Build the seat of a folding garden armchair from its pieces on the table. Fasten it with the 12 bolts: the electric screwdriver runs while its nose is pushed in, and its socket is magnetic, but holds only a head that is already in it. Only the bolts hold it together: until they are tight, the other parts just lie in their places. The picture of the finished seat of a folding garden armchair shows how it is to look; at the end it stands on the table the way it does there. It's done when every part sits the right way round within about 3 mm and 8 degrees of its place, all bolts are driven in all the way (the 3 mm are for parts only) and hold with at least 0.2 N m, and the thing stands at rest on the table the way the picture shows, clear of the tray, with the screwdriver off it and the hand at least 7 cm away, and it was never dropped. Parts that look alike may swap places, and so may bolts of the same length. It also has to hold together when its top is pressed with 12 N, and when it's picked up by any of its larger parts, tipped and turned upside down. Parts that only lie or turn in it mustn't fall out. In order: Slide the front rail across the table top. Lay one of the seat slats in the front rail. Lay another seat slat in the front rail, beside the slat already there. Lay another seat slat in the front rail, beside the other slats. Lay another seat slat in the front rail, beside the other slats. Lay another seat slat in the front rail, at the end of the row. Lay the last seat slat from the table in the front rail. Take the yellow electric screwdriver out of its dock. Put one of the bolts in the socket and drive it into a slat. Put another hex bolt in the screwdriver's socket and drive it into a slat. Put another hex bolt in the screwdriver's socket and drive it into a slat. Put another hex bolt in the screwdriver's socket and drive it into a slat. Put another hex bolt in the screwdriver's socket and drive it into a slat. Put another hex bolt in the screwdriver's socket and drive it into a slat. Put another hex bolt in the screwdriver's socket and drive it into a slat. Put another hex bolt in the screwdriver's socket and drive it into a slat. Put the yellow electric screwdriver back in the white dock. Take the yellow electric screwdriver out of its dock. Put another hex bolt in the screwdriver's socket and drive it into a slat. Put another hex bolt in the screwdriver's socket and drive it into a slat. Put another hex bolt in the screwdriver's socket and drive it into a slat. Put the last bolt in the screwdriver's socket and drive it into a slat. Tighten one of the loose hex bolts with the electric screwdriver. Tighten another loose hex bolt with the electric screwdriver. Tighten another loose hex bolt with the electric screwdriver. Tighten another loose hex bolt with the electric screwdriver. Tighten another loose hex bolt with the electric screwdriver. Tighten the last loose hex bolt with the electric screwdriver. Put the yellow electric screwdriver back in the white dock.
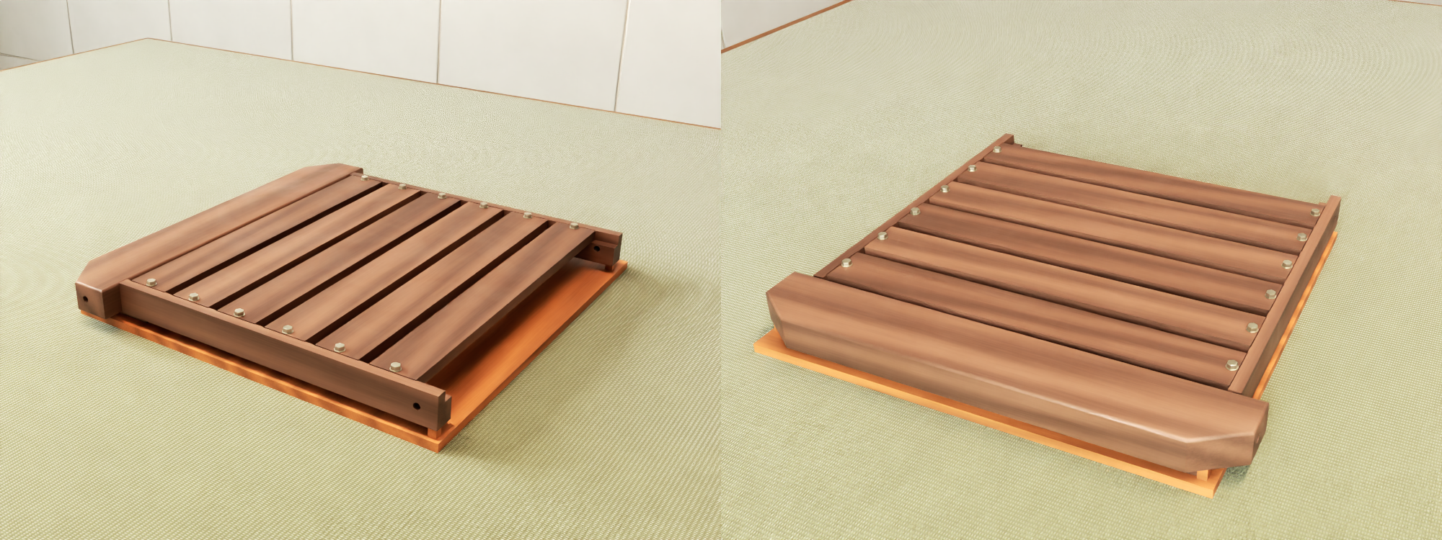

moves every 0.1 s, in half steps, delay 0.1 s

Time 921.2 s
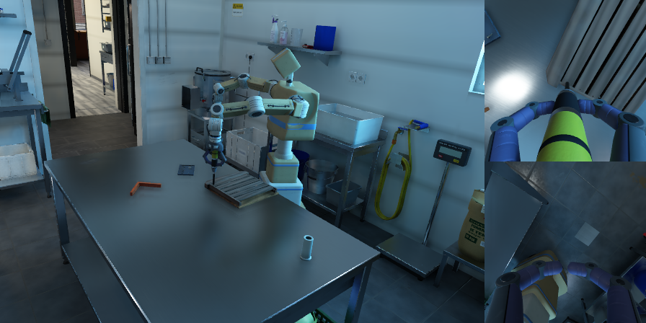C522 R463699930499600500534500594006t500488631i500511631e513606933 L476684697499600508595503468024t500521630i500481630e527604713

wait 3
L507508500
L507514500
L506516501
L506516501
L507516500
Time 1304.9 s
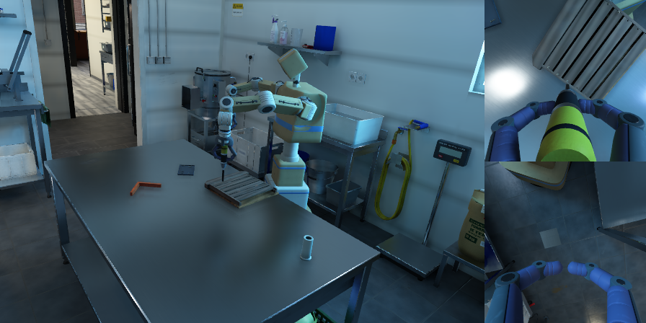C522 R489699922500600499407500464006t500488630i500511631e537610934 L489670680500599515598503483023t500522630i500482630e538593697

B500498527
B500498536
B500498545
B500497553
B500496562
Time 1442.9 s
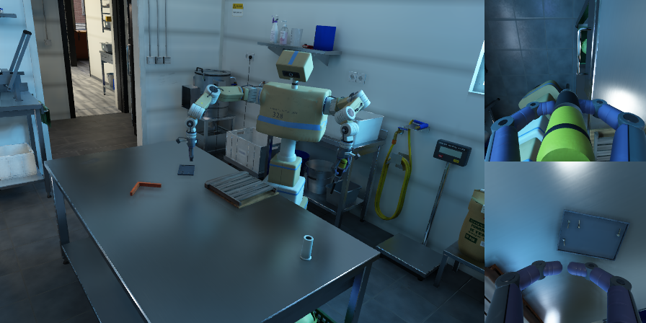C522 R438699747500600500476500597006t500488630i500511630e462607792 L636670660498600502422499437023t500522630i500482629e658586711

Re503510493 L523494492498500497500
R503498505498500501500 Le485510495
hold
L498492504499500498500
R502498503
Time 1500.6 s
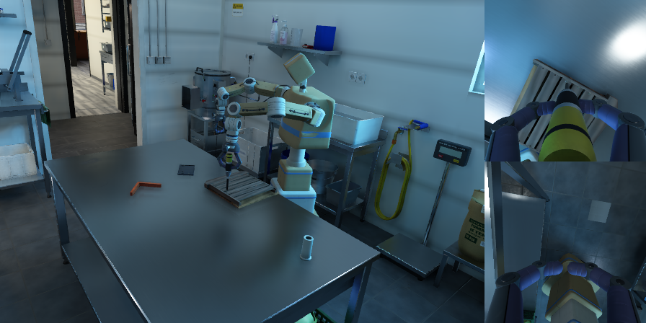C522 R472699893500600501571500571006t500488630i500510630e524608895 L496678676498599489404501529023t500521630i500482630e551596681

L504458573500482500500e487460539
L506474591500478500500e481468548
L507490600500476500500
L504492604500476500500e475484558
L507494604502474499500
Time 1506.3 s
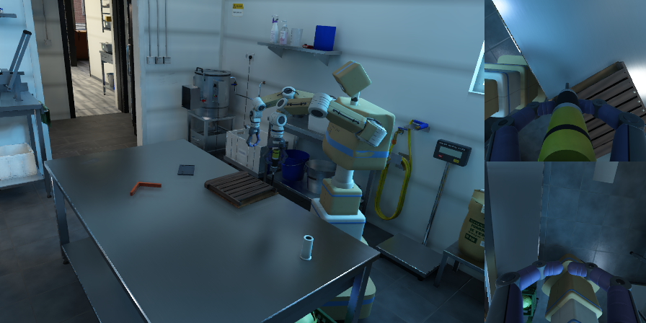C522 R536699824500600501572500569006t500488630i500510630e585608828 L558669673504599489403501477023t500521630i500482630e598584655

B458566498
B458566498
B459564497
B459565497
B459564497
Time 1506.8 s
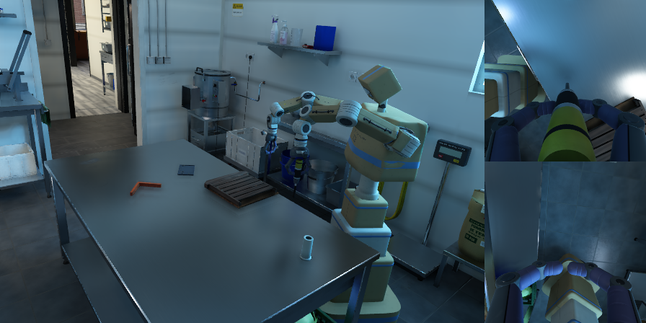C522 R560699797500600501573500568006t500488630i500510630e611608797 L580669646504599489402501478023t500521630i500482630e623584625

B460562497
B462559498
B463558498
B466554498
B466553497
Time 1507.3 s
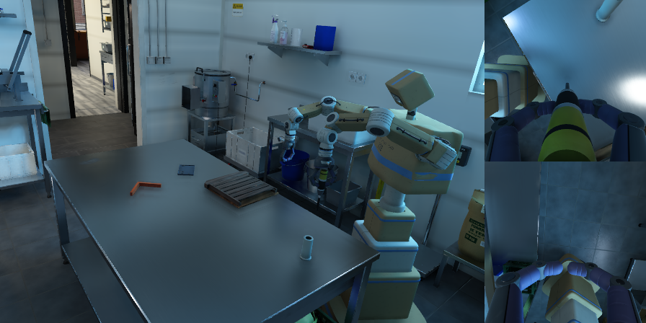C522 R586699766500600501574500568006t500488630i500510630e636608768 L605669615503599489402501479023t500521630i500482630e646584596

B468550497
B470547498
B473542499
B475539498
B478536498
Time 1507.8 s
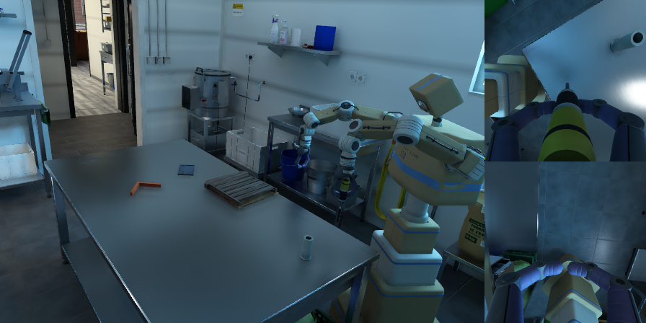C522 R604699746500600501574500567006t500488630i500510630e655608745 L622669594503599489402501480023t500521630i500482630e664584573

Lt500481488 B480531499
B482527499
B485523499
B489518499
B492513499
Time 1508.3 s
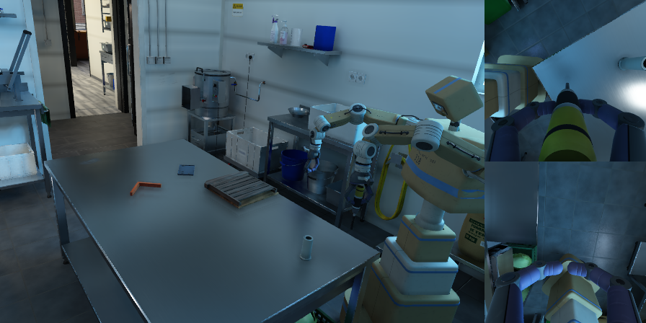C522 R617699731499600501575500567006t500488630i500510630e667608731 L634669579503599489402501480023t500521630i500482630e675584559

B495509500
hold
hold
hold
hold
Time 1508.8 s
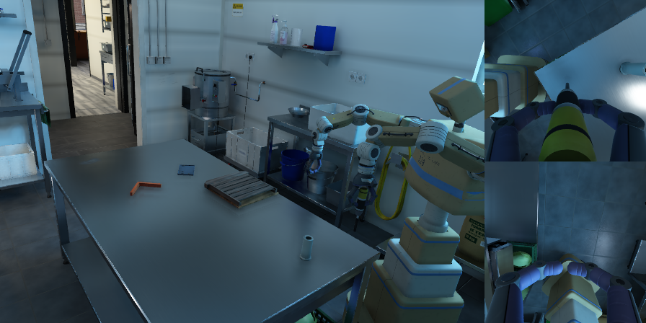C522 R618699728500600501575500567006t500488630i500510630e670608727 L636669577503599489402501480023t500521630i500482630e678584555

hold
hold
hold
hold
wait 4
B500504495
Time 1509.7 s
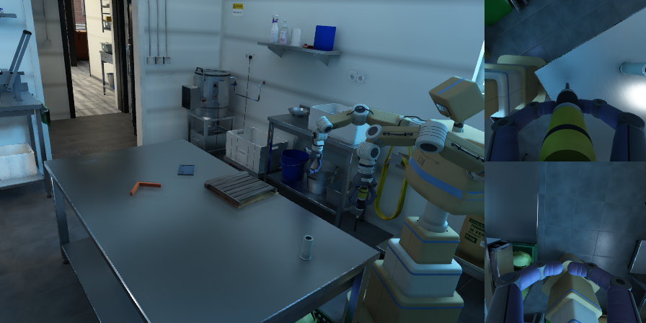C522 R618699728500600501575500567006t500488630i500510630e670608727 L636669577503599489402501480023t500521630i500482630e678584555

B499512487
B499520478
B499528469
B499536460
B500544452
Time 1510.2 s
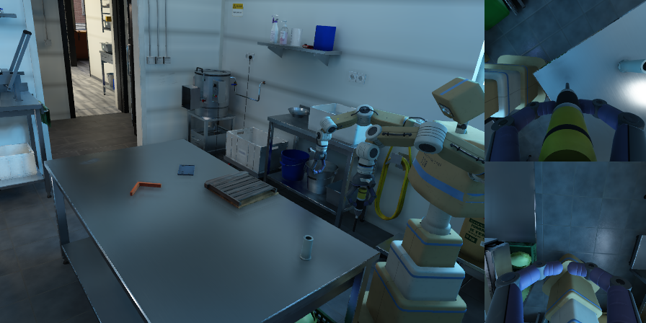C522 R626699728500600501578500562006t500488630i500510630e677607723 L634669576503599489401501486023t500521630i500482630e675584551

B500550444
B500557437
B500562431
B500566427
B501570423
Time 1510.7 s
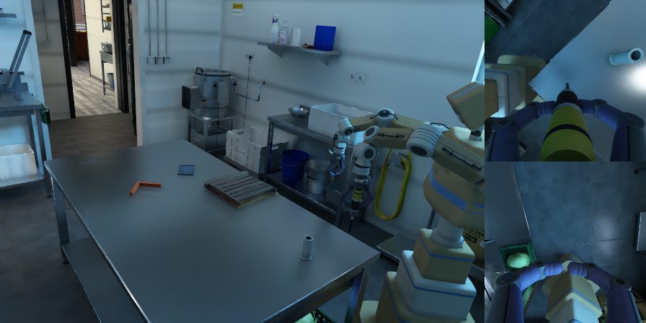C522 R652699723500600501590500544006t500488630i500510630e701608708 L628669573500599488400501507023t500521630i500482630e663584540

B501572421
B501573419
B501574418
B501572420
B501572420
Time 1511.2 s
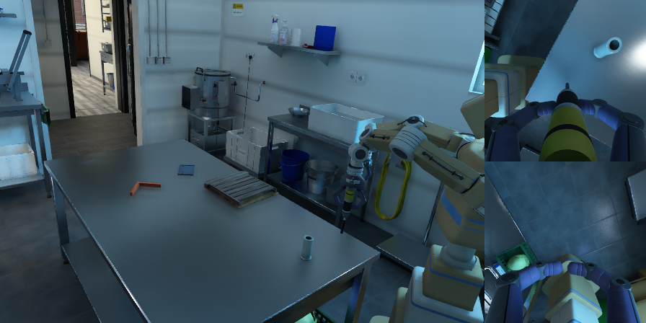C522 R685699708500600501599500517006t500488630i500510630e728608680 L619669570497599489406501535022t500521630i500482630e644584530

B501568425
B501566427
B500560434
B500554440
B500548447
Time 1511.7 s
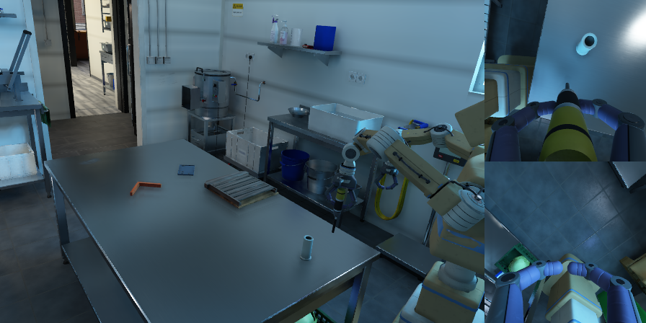C522 R711699685500600501599500490006t500488630i500510630e745608647 L610669571494599490419501559022t500521630i500482630e623584525

B499542453
B499534462
B499526471
B499518480
B500509490
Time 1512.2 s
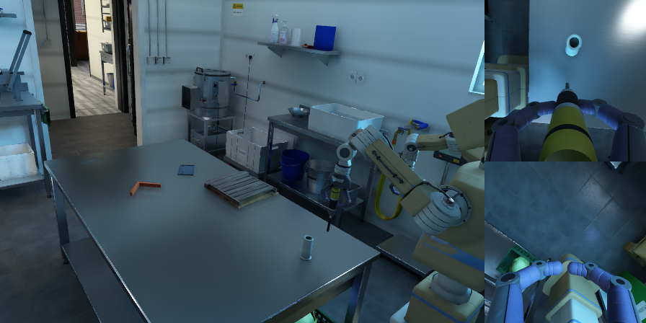C522 R723699670500600501597500474006t500488630i500510630e751608626 L606669572492599491430501571022t500521630i500482630e611584525

hold
hold
hold
hold
hold
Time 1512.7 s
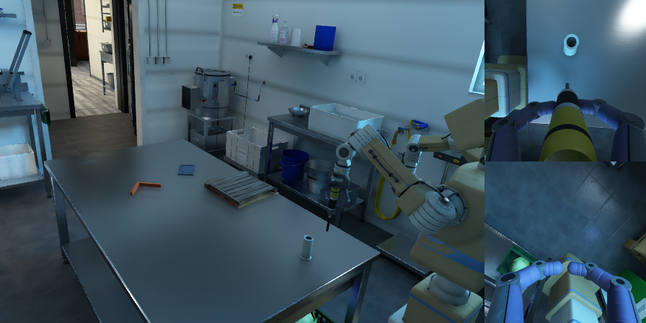C522 R724699668500600501596500472006t500488630i500510630e751608624 L605669573492599491431501572022t500521630i500482630e609584525

hold
hold
hold
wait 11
L498494494500502500500
L491488489500512500500
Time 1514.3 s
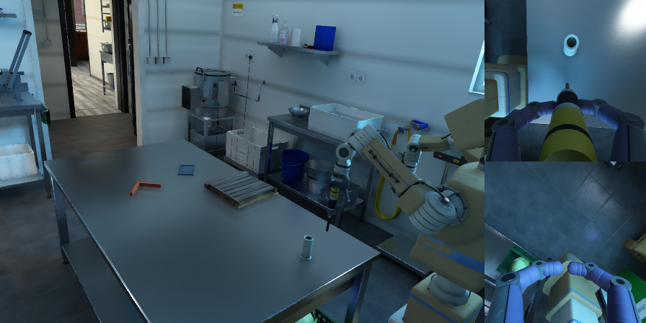C522 R724699668500600501596500472006t500488630i500510630e751608624 L605669573492599491431501572022t500521630i500482630e609584525

L483480485502524499500
L478474481501532497500
L477472482501536497500
L475472480502538499500
L474474478500538500500
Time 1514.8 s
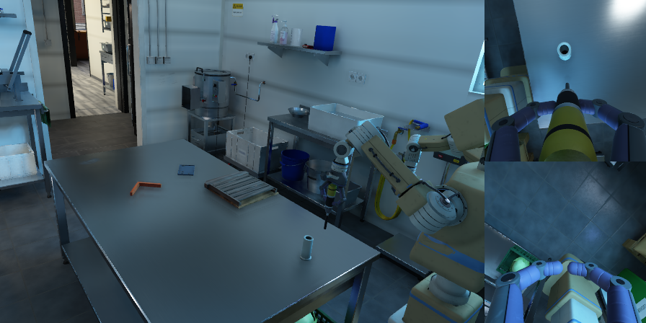C522 R724699668500600501596500472006t500488630i500510630e751608624 L602666571492599493445502584022t500521630i500482630e606579521

L475476476500538500500
L475480476500538500500
L478484476500534500500i500528479
L480486480499528498500
L485490484500520500500
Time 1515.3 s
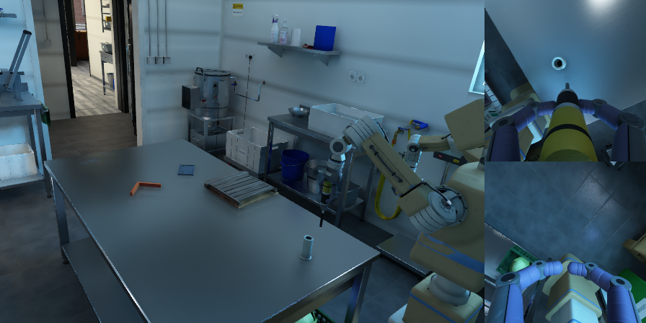C522 R724699668500600501596500472006t500488630i500510630e751608624 L594660565490599497480501598022t500521630i500482630e601574513

L489494486500516500500
L484494482500520500500
L478494476500528500500e479504482
L474494474500532500500
L475496476500530500500
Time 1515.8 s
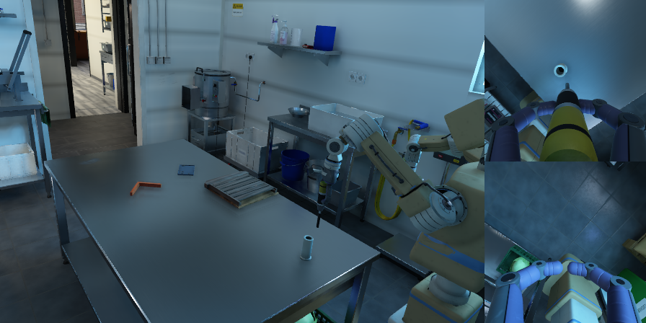C522 R724699668500600501596500472006t500488630i500510630e751608624 L590659562490599499500502600022t500521630i500482630e598572508

L480496484501522502500
L484498486499516503500e488508496
L483504487498518501500
L479514485500522500500
L484526486500518500500
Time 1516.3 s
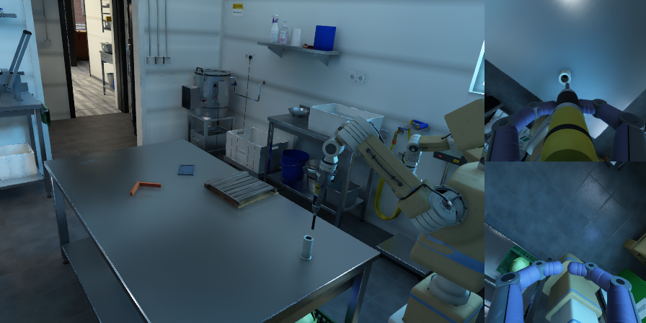C522 R724699668500600501596500472006t500488630i500510630e751608624 L584660558489599500521502598022t500521630i500482630e593573504

L492530491501510502500e481528503
L497518495500504500500
L500504496500502500500
hold
hold
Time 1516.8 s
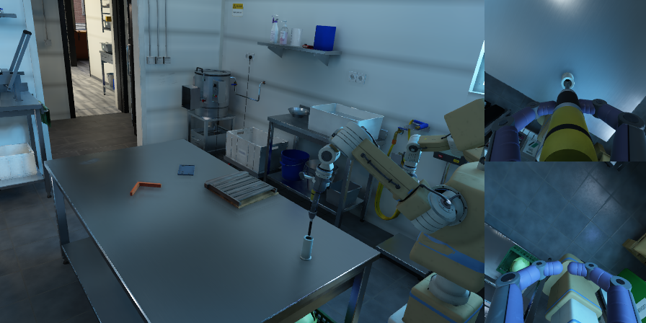C522 R724699668500600501596500472006t500488630i500510630e751608624 L582665557489599501531503595022t500521630i500482630e589577503

L501496497
hold
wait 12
L501506497
L501520497503500501500
L501538497
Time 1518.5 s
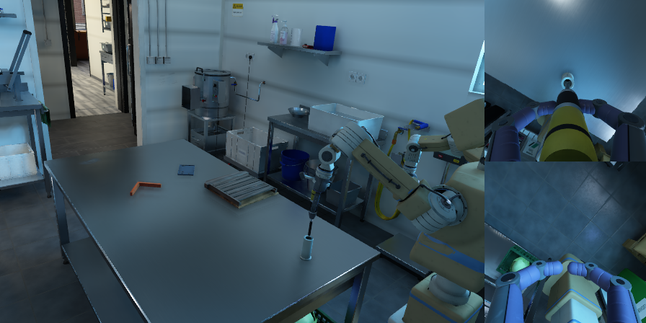C522 R724699668500600501596500472006t500488630i500510630e751608624 L582666557489599501531502595022t500521630i500482630e589577504

L501548497e483542511
L501554497
L501554497
L501548497
L502538496
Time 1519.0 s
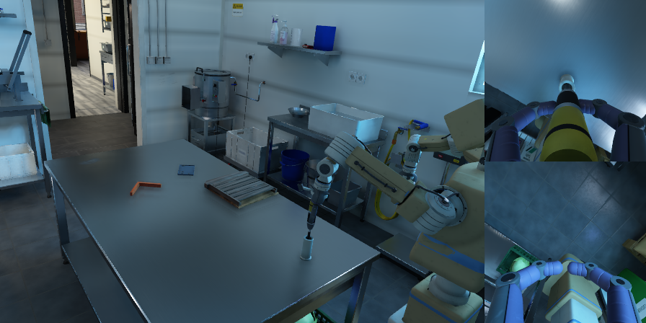C522 R724699668500600501596500472006t500488630i500510630e751608624 L582679557489599502531502595022t500521630i500482630e586586506

L502524496
hold
hold
hold
hold
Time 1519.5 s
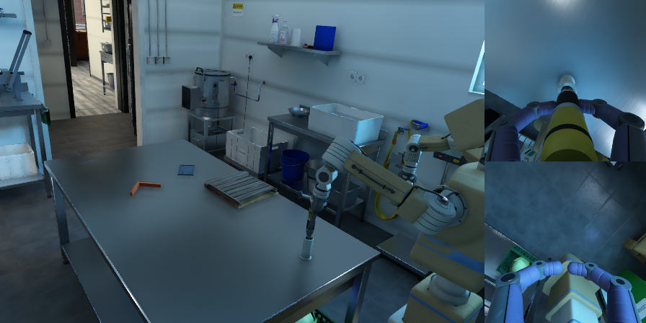C522 R724699668500600501596500472006t500488630i500510630e751608624 L582685557489599502531502595022t500521630i500482630e585590507

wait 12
L501500497
L501504497
L501508497
L500508496
L500508496
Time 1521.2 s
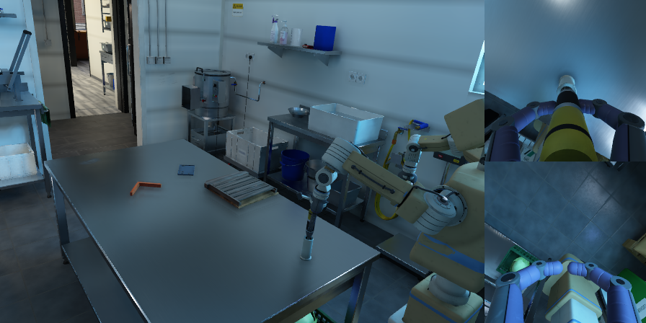C522 R724699668500600501596500472006t500488630i500510630e751608624 L582687557489599502531502595022t500521630i500482630e585591507

L500508496
L501508497
L501508497
L502506496e496518505
hold
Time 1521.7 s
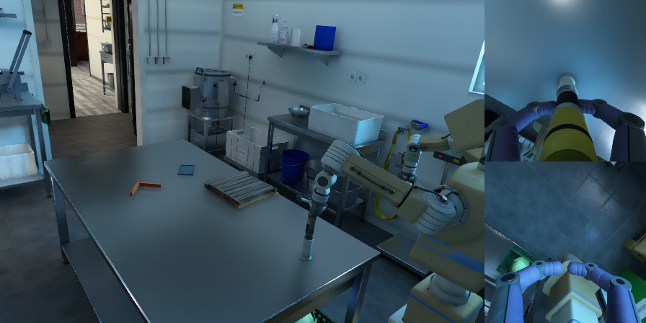C522 R724699668500600501596500472006t500488630i500510630e751608624 L582690557489599502531502595022t500521630i500482630e584593508

hold
hold
L501496497
hold
hold
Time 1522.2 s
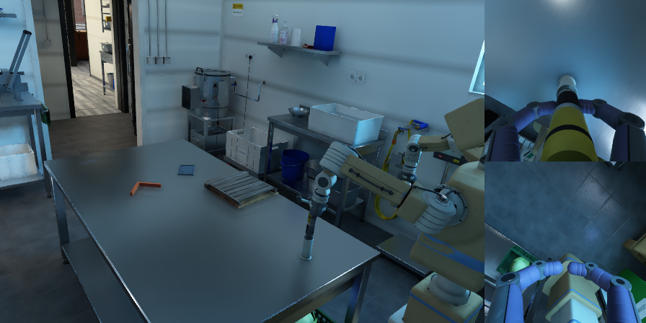C522 R724699668500600501596500472006t500488630i500510630e751608624 L582691557489599502531502595022t500521630i500482629e584594508

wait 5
L501498497t500484491i500524484
Lt500494497i500510495
Lt500501500i500500501
Lt500503500i500497500
Lt500505500i500495500
Lt500512501i500487500
Lt500510501i500487500
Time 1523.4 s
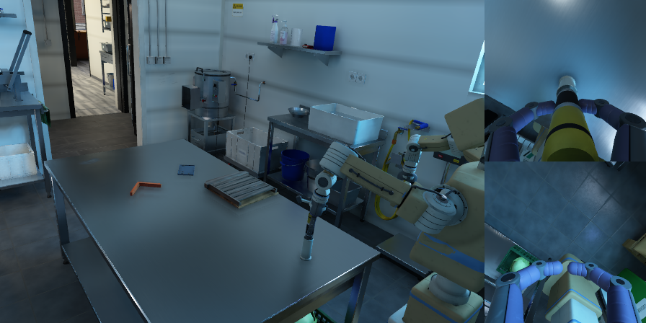C522 R724699668500600501596500472006t500488630i500510630e751608624 L582691557489599502531502595027t500524631i500480630e584594508

Lt500506500i500491500
Lt500500499i500497500
hold
hold
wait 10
L501498497498500494500
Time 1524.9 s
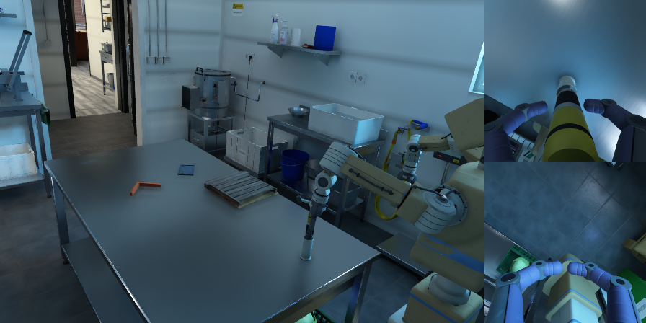C522 R724699668500600501596500472006t500488630i500510630e751608624 L582691557489599502531502595047t500533630i500469630e584594508

L500500500496500486500
L499502503496500483500
L501506502497500488500
L501506497498500494500
hold
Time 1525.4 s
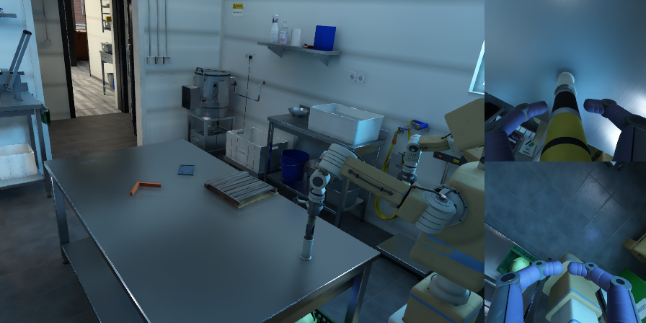C522 R724699668500600501596500472006t500488630i500510630e751608624 L582692558498600499531501595047t500533630i500469630e584596509

hold
hold
L501498497
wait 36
Lt500496500i500505501
hold
Li500505500
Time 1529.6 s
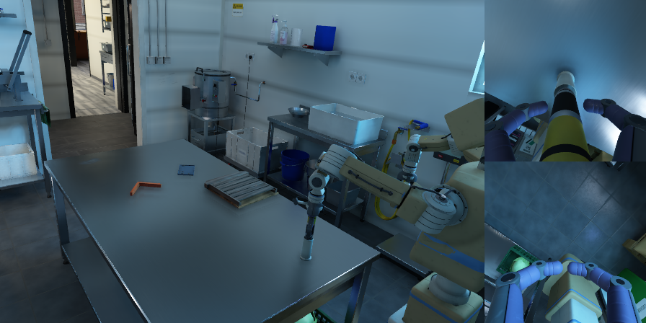C522 R724699668500600501596500472006t500488630i500510630e751608624 L582692558499600499531501595044t500531630i500470631e584597509

Lt500494500i500505500
Li500505500
Lt500495500i500505500
Li500505500
Lt500498500i500505500
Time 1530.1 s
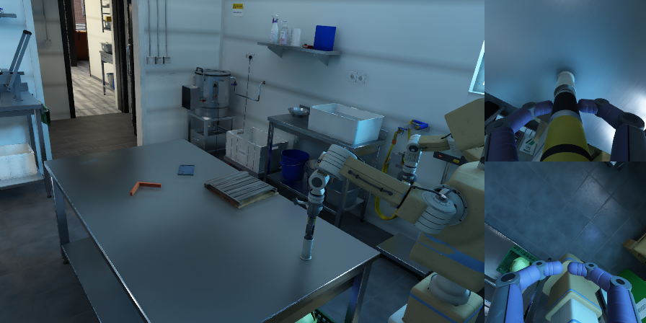C522 R724699668500600501596500472006t500488630i500510630e751608624 L582692558499600499531501595030t500524630i500477631e584597509

Lt500499498i500506497
Lt500491494i500517490
Lt500484490i500527482
L501498497t500481489i500528481
Lt500480489i500530481
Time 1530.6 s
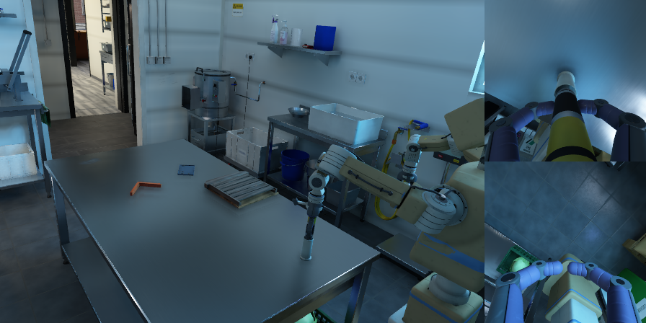C522 R724699668500600501596500472006t500488630i500510630e751608624 L582693557499600499531501595026t500523629i500480629e584597509

hold
hold
Li500530480
Li500530479
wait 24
Lt500488494i500521489
Lt500498499i500504499
Lt500502500i500499500
Lt500504500i500496500
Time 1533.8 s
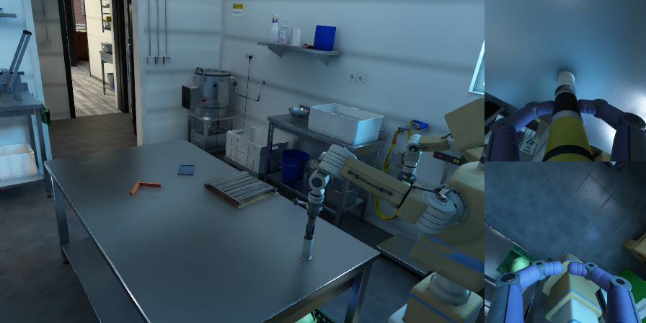C522 R724699668500600501596500472006t500488630i500510630e751608624 L582692557499600499531501595025t500522630i500480630e584597509

Lt500507500i500491500
Lt500511501i500488500
Lt500507500i500490500
Lt500503501i500496500
Lt500499500
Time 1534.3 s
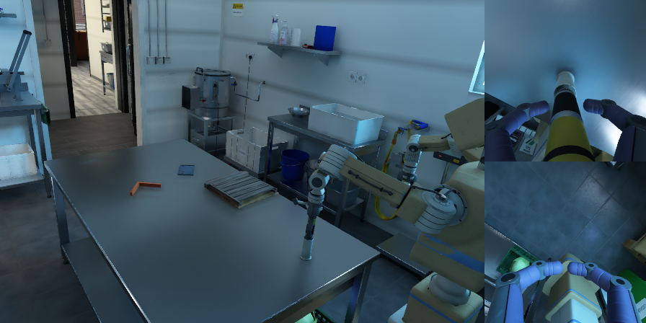C522 R724699668500600501596500472006t500488630i500510630e751608624 L582693558499600499531501595047t500533630i500469631e584597509

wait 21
L499498498
hold
hold
hold
hold
hold
hold
hold
hold
hold
hold
hold
hold
hold
hold
hold
hold
hold
hold
Lt500499500i500502500
Lt500496500i500505500
Li500505500
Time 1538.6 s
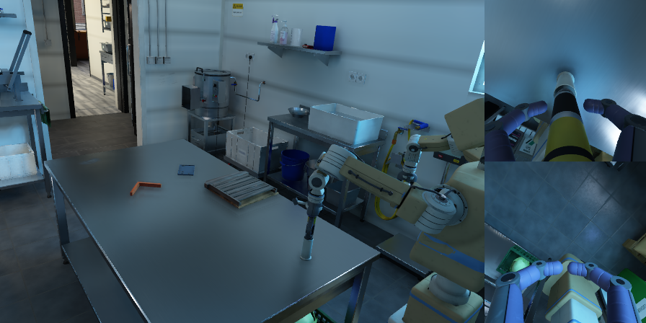C522 R724699668500600501596500472006t500488630i500510630e751608624 L582693558499600499531501595047t500532630i500468631e584597509

Li500505500
Lt500494500i500505500
Li500505500
Li500505500
Lt500497500i500505500
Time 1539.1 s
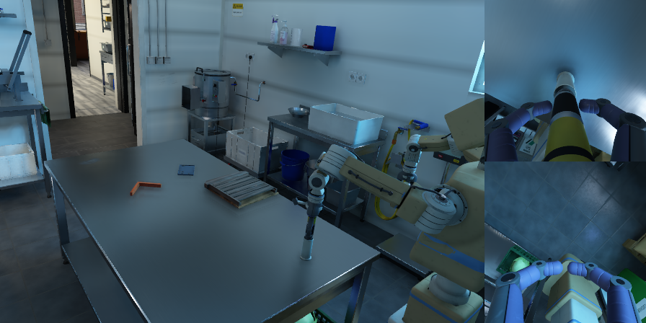C522 R724699668500600501596500472006t500488630i500510630e751608624 L582693558499600499531501595032t500525630i500476631e584597509

Li500505500
Lt500497498i500509496
Lt500489493i500520488
Lt500482489i500529480
Lt500482489i500528480
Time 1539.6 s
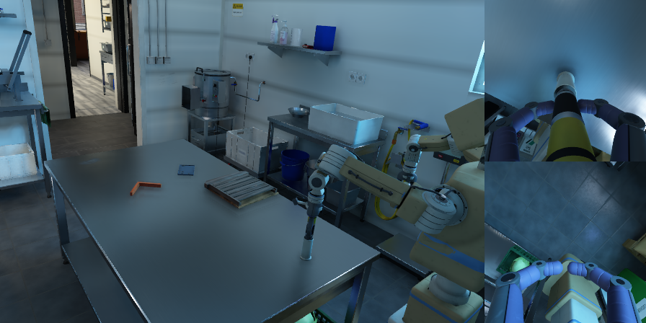C522 R724699668500600501596500472006t500488630i500510630e751608624 L582693558499600499531501595026t500523629i500480630e584597509

Lt500480489i500530480
hold
hold
Li500531479
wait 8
L501490497
L501472497502500499500
L500454496i500531478
L500440493
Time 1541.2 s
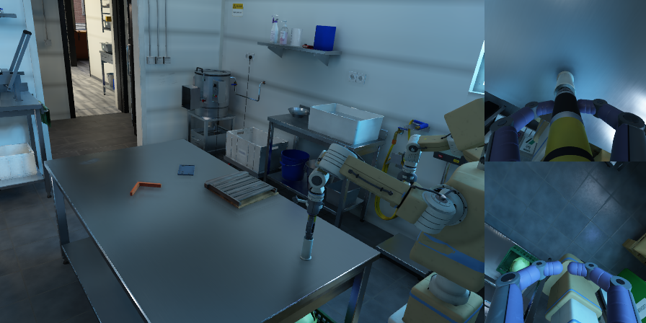C522 R724699668500600501596500472006t500488630i500510630e751608624 L582690558499600499531501595025t500522630i500480631e584596508

L500428493
L500420496
L499416498
L502412499
L503422501
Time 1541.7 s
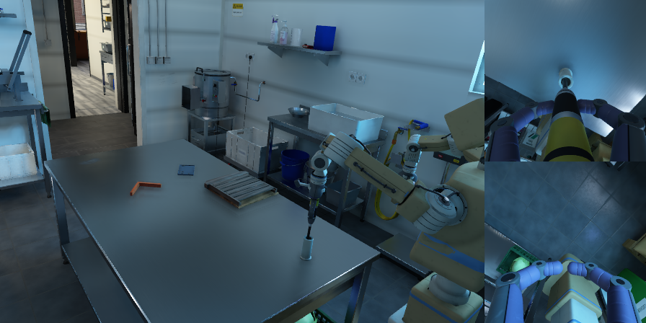C522 R724699668500600501596500472006t500488630i500510630e751608624 L582671557499600500531500595025t500522630i500480631e585585504

L502438499
L501462497
L501480497
hold
hold
